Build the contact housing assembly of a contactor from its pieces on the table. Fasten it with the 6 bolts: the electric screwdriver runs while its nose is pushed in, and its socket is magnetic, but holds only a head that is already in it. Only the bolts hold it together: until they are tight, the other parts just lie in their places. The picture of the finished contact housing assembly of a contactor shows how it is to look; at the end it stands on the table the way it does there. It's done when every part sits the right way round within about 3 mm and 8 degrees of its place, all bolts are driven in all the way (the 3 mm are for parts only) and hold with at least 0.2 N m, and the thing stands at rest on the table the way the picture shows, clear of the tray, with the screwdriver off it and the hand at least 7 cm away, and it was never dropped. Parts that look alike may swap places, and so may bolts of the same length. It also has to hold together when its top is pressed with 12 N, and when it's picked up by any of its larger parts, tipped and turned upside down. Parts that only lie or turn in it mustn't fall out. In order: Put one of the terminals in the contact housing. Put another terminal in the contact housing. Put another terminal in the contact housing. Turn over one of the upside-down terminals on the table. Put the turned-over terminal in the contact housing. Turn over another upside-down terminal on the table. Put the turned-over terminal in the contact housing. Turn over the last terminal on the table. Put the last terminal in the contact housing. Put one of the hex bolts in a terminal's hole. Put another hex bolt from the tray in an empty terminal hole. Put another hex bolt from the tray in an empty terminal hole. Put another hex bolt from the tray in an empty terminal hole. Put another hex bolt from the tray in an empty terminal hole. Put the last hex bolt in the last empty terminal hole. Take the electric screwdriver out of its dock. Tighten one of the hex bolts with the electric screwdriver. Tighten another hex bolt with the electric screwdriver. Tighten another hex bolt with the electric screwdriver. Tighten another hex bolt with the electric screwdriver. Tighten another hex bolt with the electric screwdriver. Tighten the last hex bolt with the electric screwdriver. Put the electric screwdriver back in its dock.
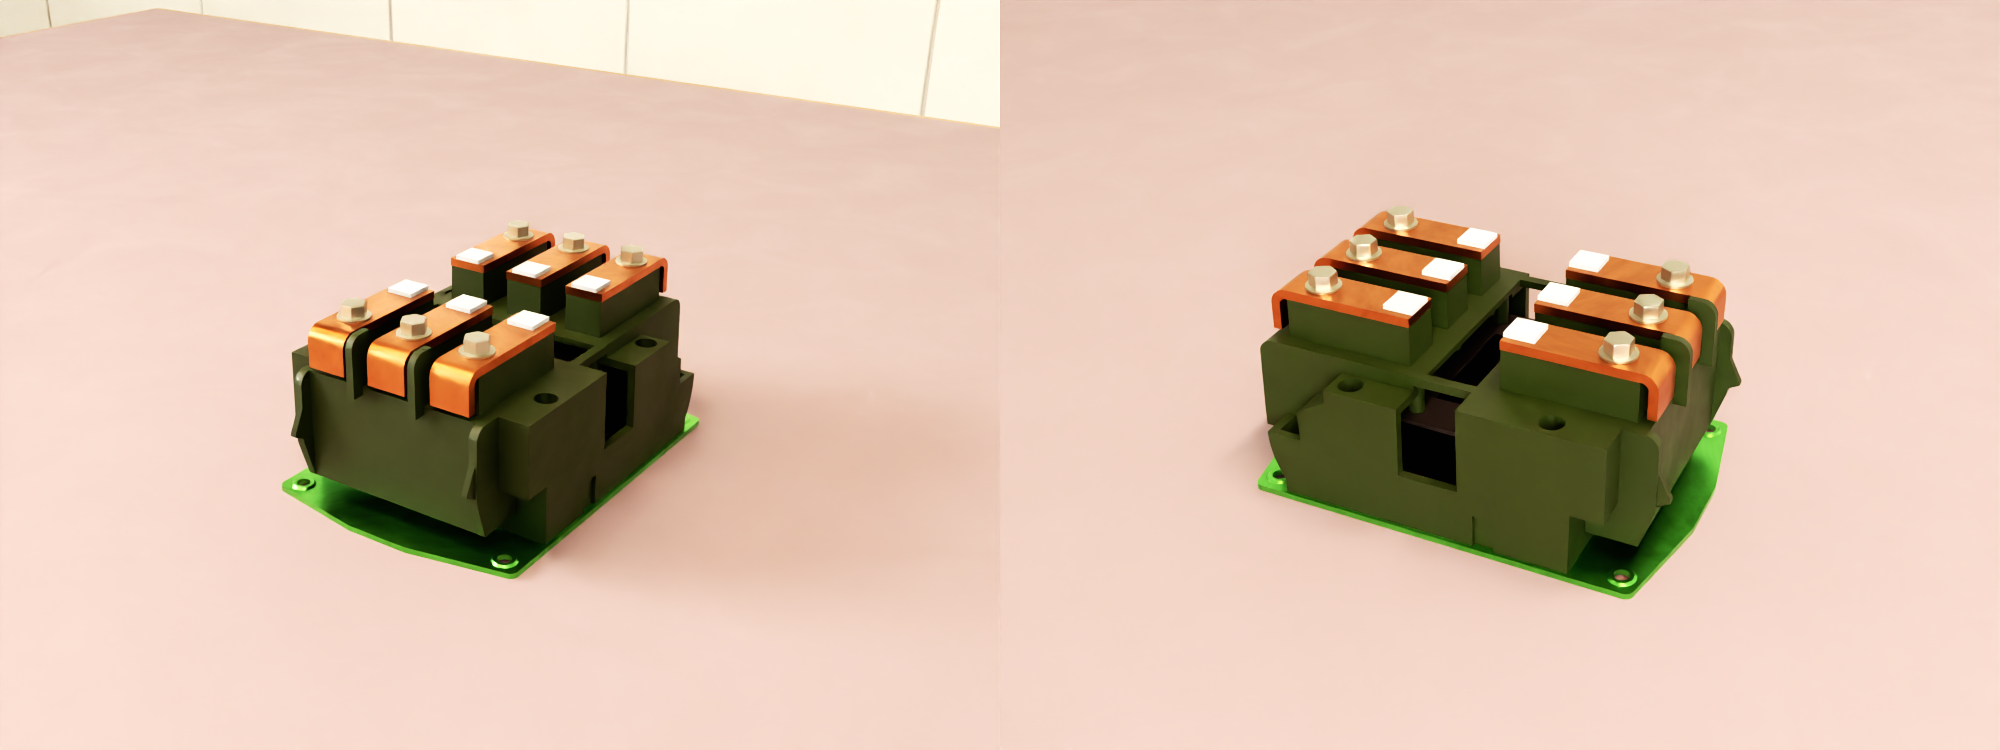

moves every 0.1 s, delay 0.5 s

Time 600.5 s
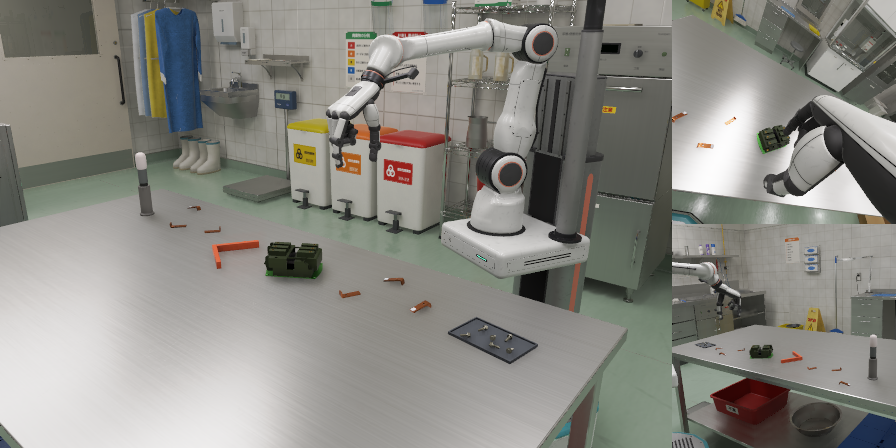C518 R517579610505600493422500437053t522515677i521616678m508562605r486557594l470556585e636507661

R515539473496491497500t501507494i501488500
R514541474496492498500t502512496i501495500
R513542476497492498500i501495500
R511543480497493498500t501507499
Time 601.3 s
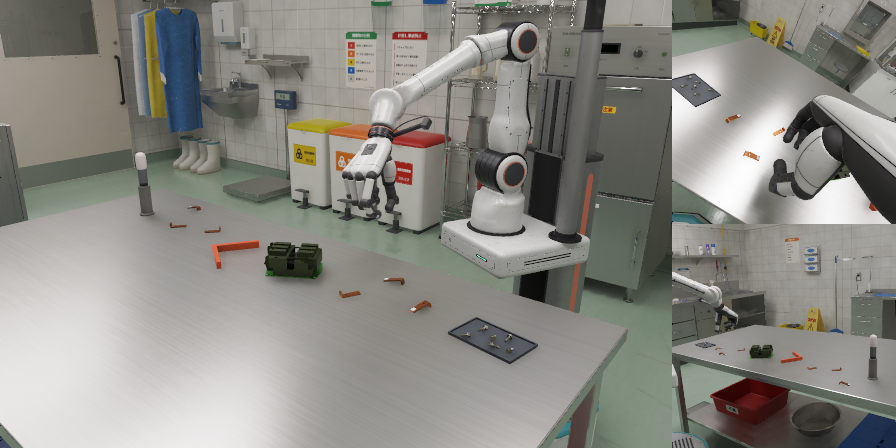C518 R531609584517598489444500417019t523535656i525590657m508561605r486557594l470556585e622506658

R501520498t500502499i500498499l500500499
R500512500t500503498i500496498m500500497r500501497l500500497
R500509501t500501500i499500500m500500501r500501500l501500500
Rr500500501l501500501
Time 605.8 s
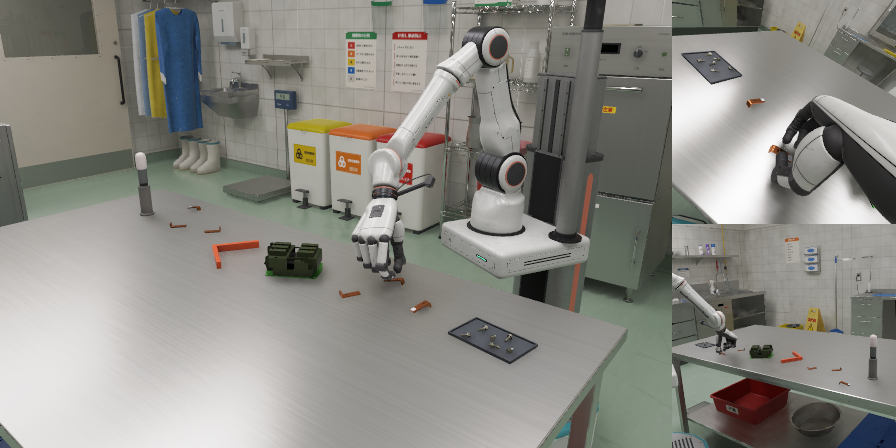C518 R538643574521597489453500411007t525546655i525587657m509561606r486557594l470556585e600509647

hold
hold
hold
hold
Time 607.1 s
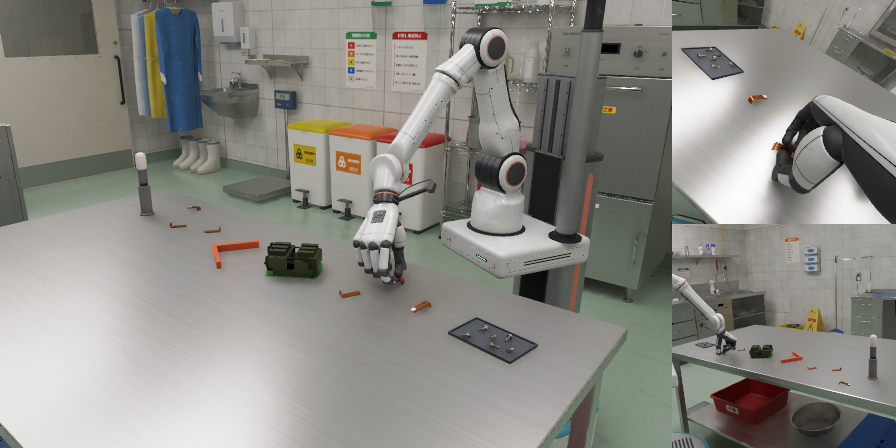C518 R539645574521597489453500412001t525550655i525584657m509561606r486557594l470556585e599509646

Rt500504497m500500495l501500496
R500498500499500500500t500506498i500496498m500500495r500500496l501501496
R500496500t501505498m500500495r500500496l501501496
R500492501t501504499m500500496r500500496
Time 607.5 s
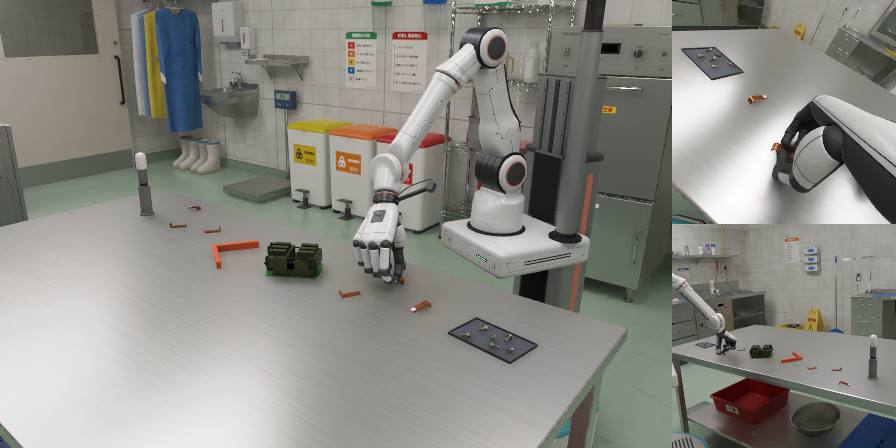C518 R539645574521597489453500412000t525550655i526579658m509561605r486557594l470556585e599509646

R500489501m500500496r500501496l500501497
R501487501m500501496l500501497
R501486500r499501497
R501488500r499502498
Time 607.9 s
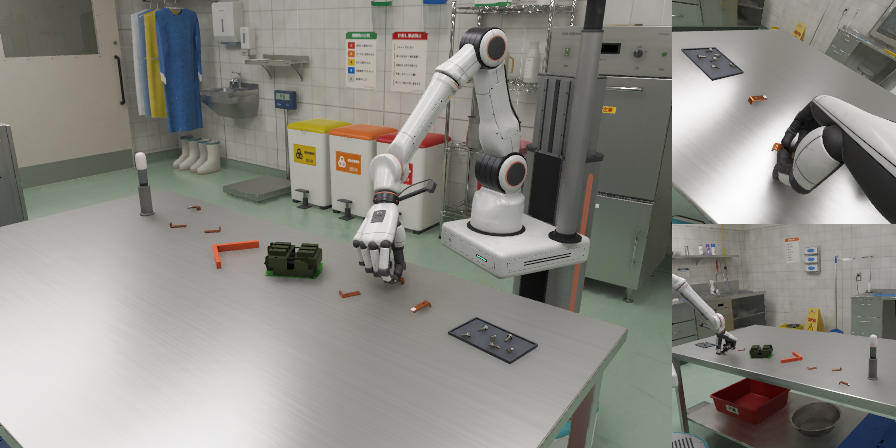C518 R539644574521597488453499412000t524551655i526580657m509562599r486557589l470556580e600509647

R500491500m500500499
Rr500502499
R500499501500500499500
hold
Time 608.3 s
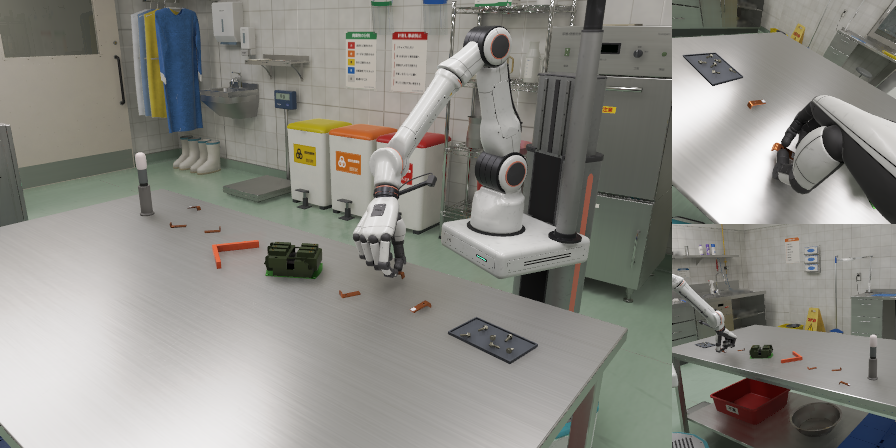C518 R539639574521597488453499412000t524551655i526580657m509563594r486558585l470558576e603508649

R500499501
hold
hold
hold
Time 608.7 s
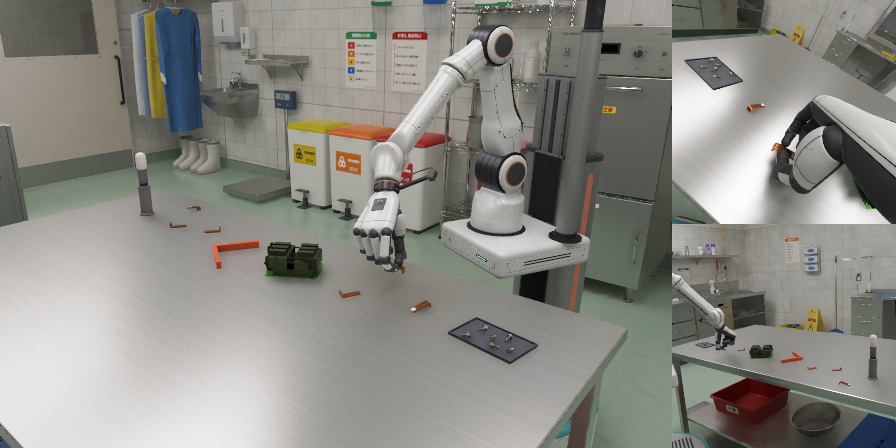C518 R539637574521597488453499412000t524551655i526580657m509563593r486559583l470558576e604508649

hold
hold
hold
Ri501497499
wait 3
Ri500496498
hold
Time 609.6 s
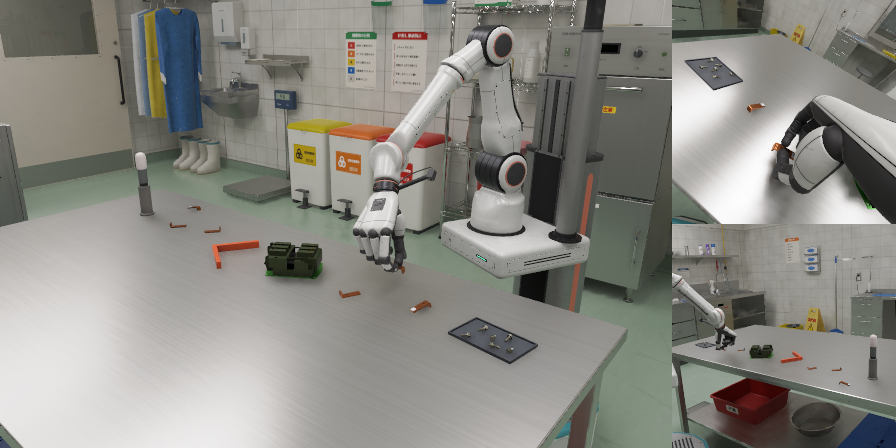C518 R539637574521597488453500412000t524551655i526580657m509563593r486560583l470558575e604508649

hold
Rt501504498
hold
hold
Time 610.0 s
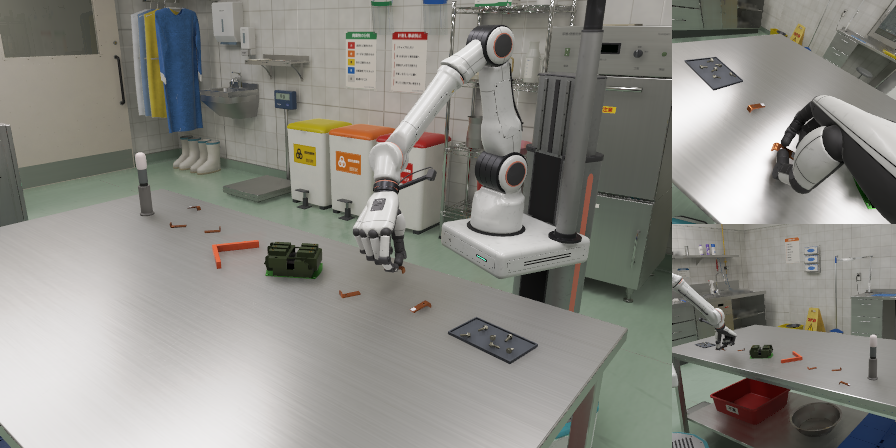C518 R539637574521597488453500412000t525551655i526580657m509563593r486560583l470558575e604508649

hold
hold
hold
hold
hold
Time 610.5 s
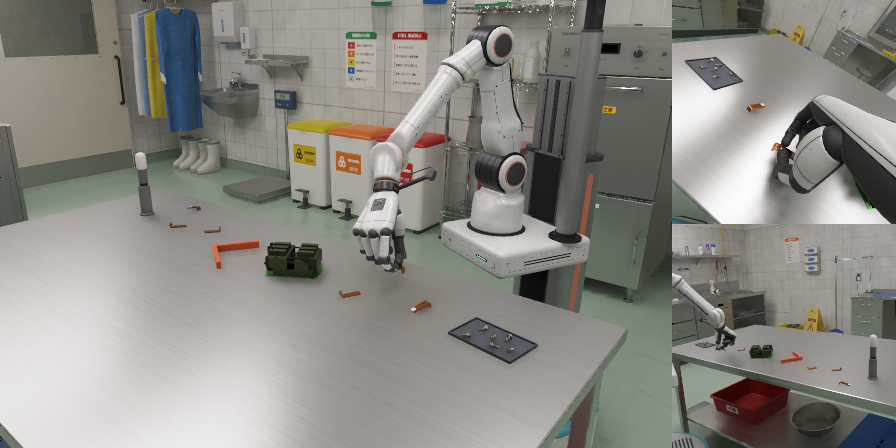C518 R539637574521597488453500412000t525551655i526580657m509563593r486560583l470558575e604508649

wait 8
R500498501
R500497501i501497499
R499494501t500503499
R498492501500500501500i500498499m500500501r500500501l500500501
R494490503500499501500t500502499m500500502r500499502
R489489505501498501500m500500503l501499502
R481487507501496502500t501502499m500500503r500499502l501499502
R472485510501495503500m500500503r500500502
R464484513502494504500l500500502
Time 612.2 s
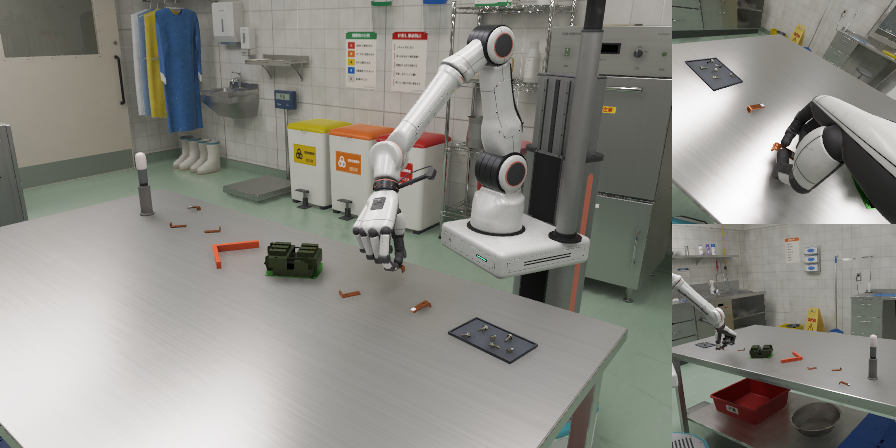C518 R538636574521597488453499412000t525551655i526580657m509563593r486560583l470558576e605507650

R459485515502493504500m500500502r500500501
R456487516502492505500r500500501
R455490517502492506500
R455493516501492506500m500500501
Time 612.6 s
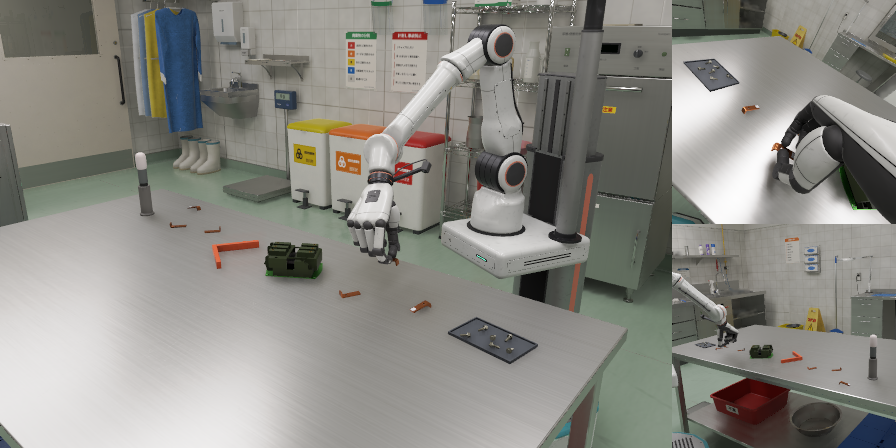C518 R532631576519598490457499410000t525551655i526580657m509562596r486558586l470557578e603508650

R455495517501492505500
R457497516501493505500m500500501r500499501
R464499514501494505500
R472501511501495504500
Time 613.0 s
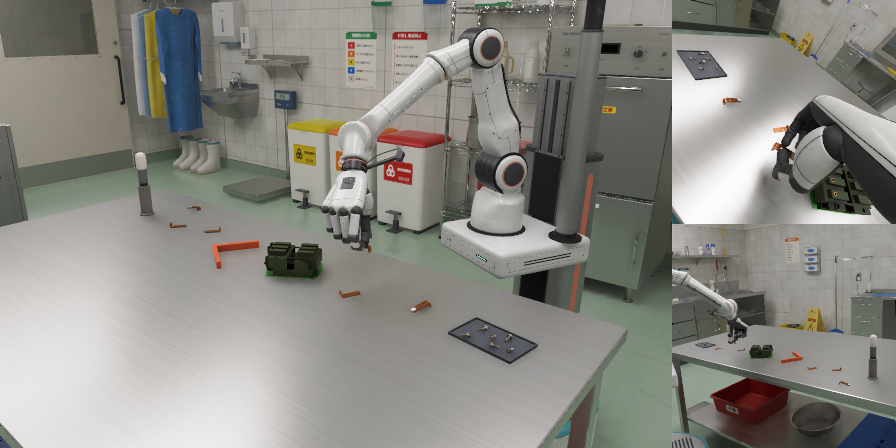C518 R516625582514599494466499406000t525551655i526580657m509562598r486558587l469557579e596510649

R482503507500497503500
R489504505500498503500
R495504503
R498503502l501500501
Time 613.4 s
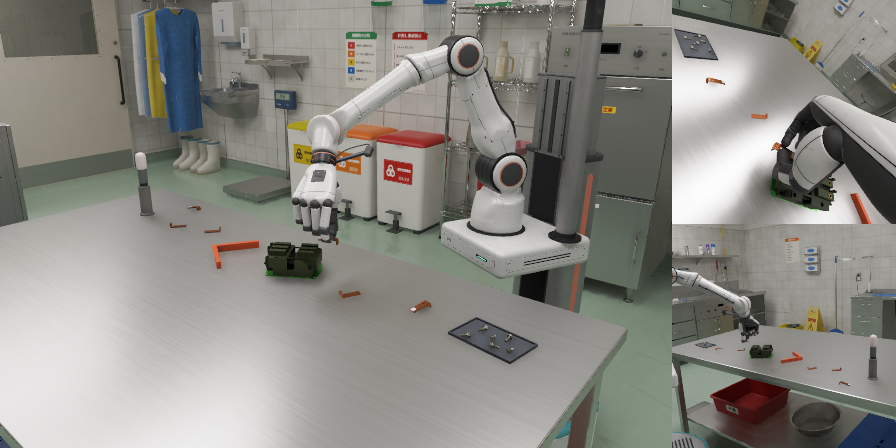C518 R494623589506600497479498402000t525551655i526580657m509562599r486558588l469557579e581516648

R499501501
hold
hold
hold
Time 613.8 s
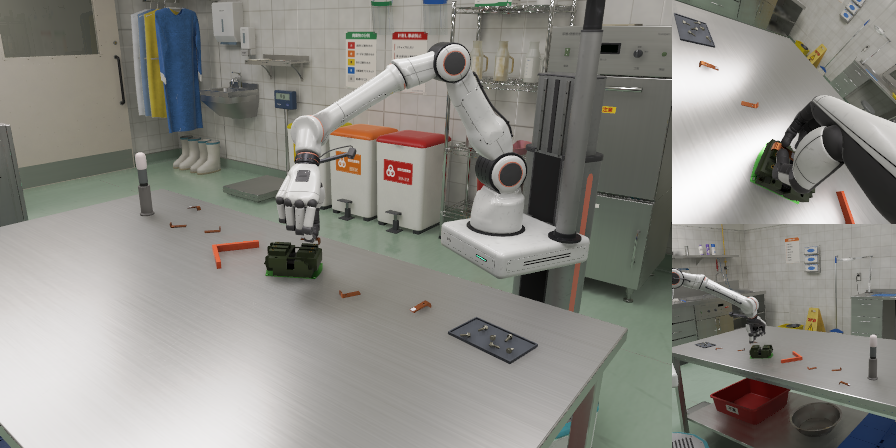C518 R486625592503600497484498401000t525551655i526580657m509562599r486558588l469557579e576518648

hold
hold
hold
hold
hold
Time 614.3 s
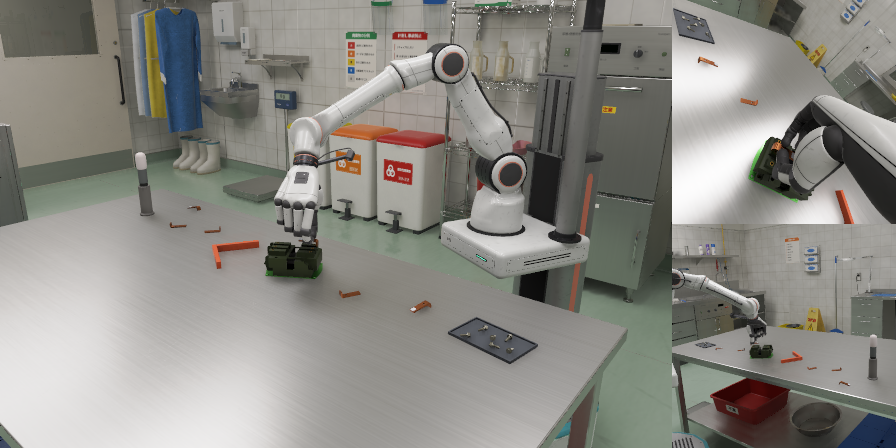C518 R485626593502600497484498401000t525551655i526580657m509562599r486558588l470557580e576519648

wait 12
Rt500501499
hold
hold
hold
hold
hold
hold
hold
hold
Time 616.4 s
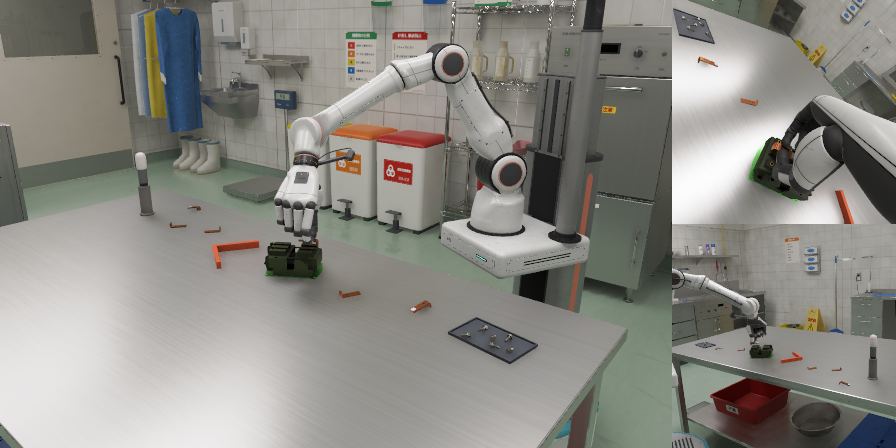C518 R485626593502600497484498401000t525551654i526580657m509562599r486558588l470557580e576519648

hold
hold
R501500501
R501501501501499500500
R501503500501498501500
R502505499501497501500
R502507500
R501505500
R501504501
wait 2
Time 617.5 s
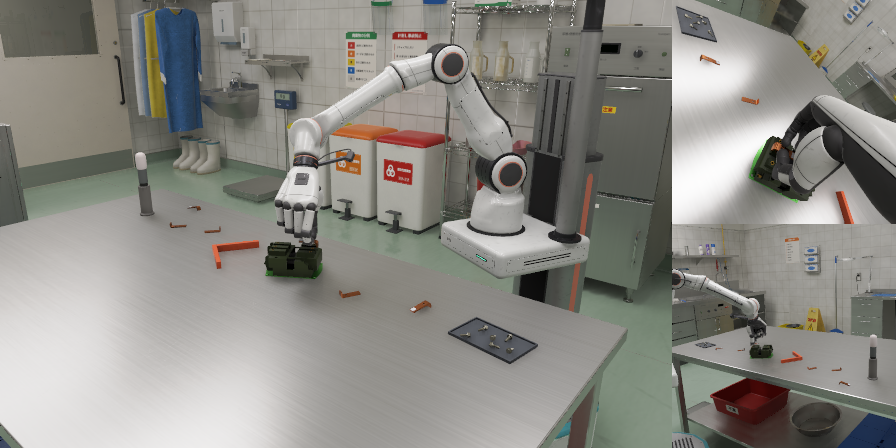C518 R485628593501600499486499401000t525551654i526580657m509562599r486558588l470557580e575519648

hold
hold
hold
hold
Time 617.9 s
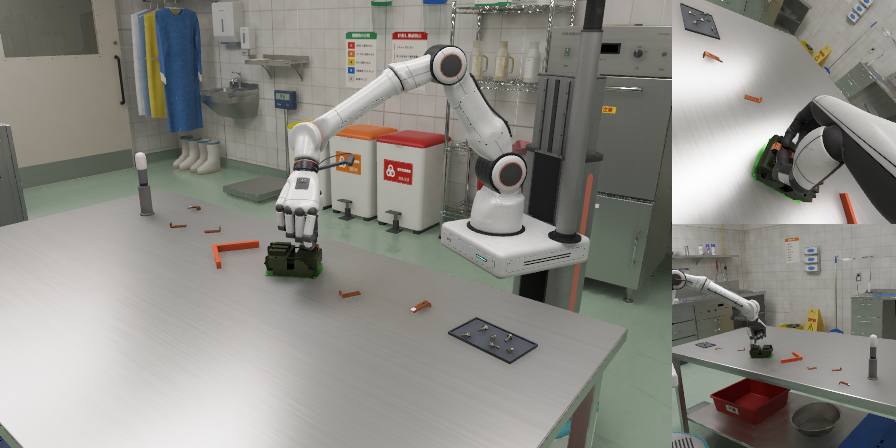C518 R486630593501600499487499401000t525551654i526580657m509562599r486558588l470557580e574520647

hold
hold
hold
hold
hold
hold
Rt500501500
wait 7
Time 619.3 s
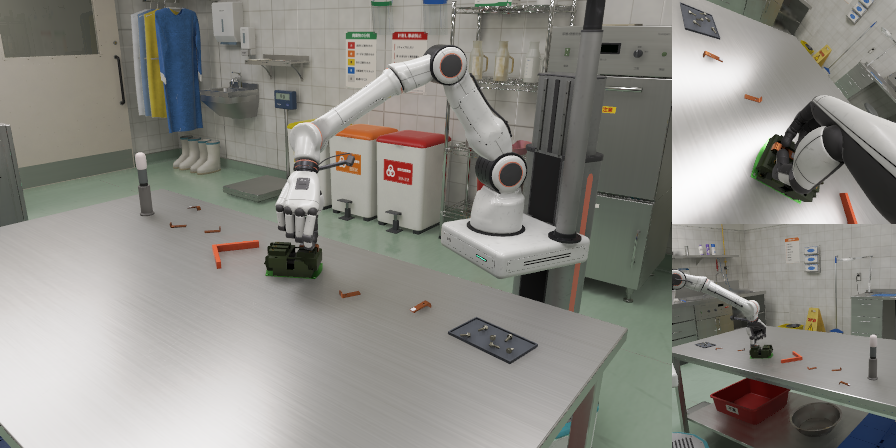C518 R486630593501600499487499401000t525551655i526580657m509562599r486558588l470557580e574520647

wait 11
R500500500
R500502500
hold
R501500501
hold
hold
hold
hold
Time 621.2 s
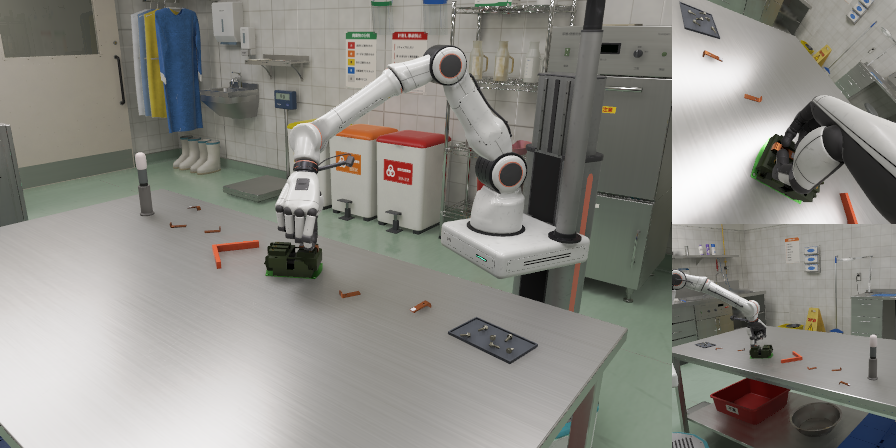C518 R485630592501600499487499401000t525551655i526580657m509562599r486558588l470557580e574520647

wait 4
Ri500499500
Rt500499500i500501500
Rt500498500i500502500
Rt500497500i500502500
hold
Rt500500499i500502500m500500502r500500502l500499502
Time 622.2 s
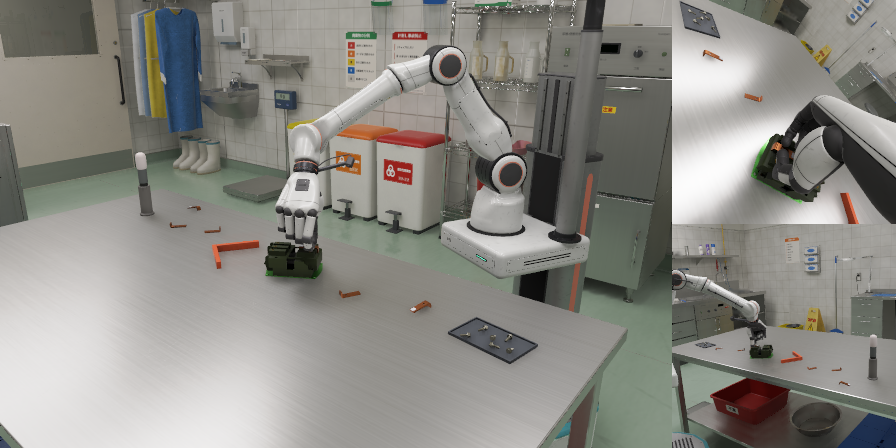C518 R485630593501600499487499401000t525551655i526580657m509562599r486558588l470557580e574520647

R501497500t500501500m500500503r500500503
R501495500m500500503l500500503
R501492500m500500503r500500503l500500502
R500490501m500500503l500500502
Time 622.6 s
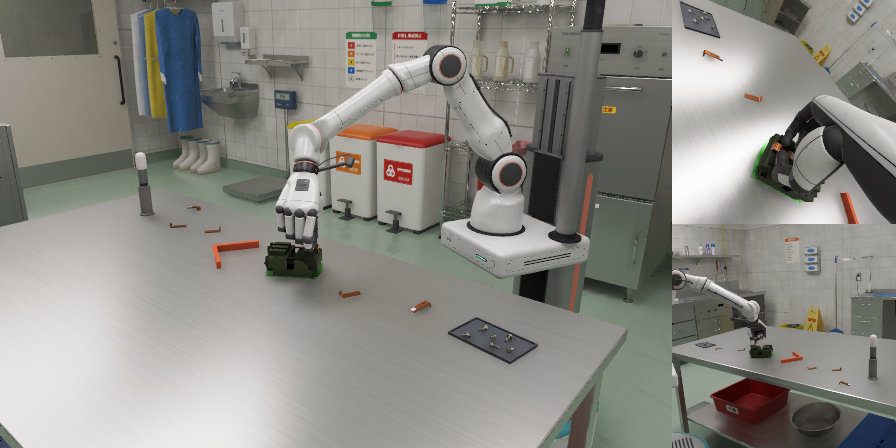C518 R485630593501600499487499401002t525548655i526582657m509562599r486558589l470557580e574520647

R499488501m500500503
R498487501
R495488501r500500501
R494490502
hold
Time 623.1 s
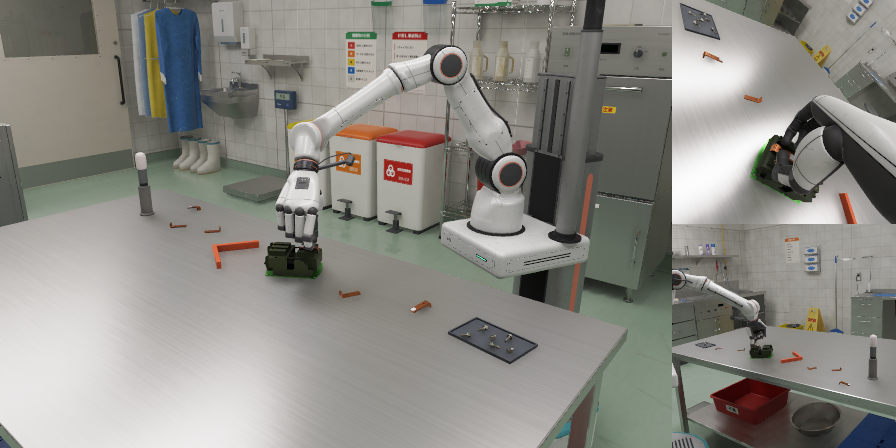C518 R486629592501600499487499401002t525549655i526584657m509562602r486558592l470556583e575520647

R500498501
hold
R500499500
hold
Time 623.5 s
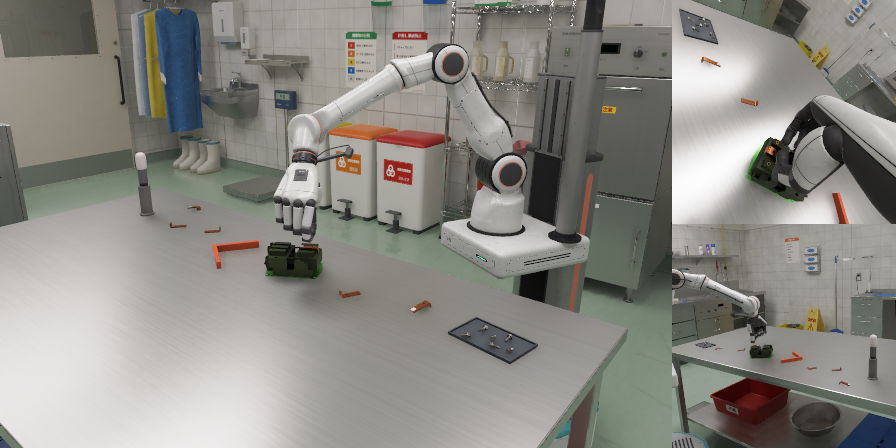C518 R484623593501600499487499401002t525549655i526584657m509562605r486557594l470556584e575519648

hold
hold
hold
hold
hold
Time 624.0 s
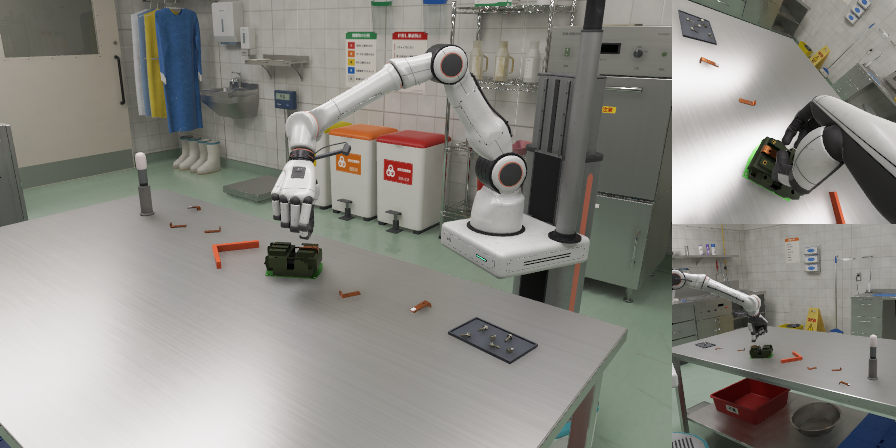C518 R483622593501600499487499401002t525549655i526584657m509562605r486557594l470556584e575519648

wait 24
R501497500
R502495499
R505494497500499500500
R507494495500498499500t500498500i499502499
R512494491500496499500t500497500i499503499
R517494486500494498500
R525495478500492497500
R532497472500490496500
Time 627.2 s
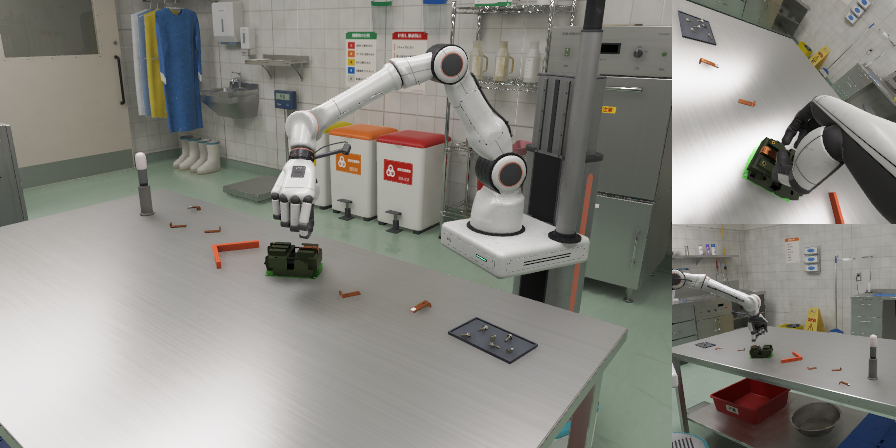C518 R483622593501600499487499401002t525549655i526584657m509562605r486557594l470556584e575519648

R537500469500489496500
R540502467500488496500
R541504466500487495500
R540505466500488495500
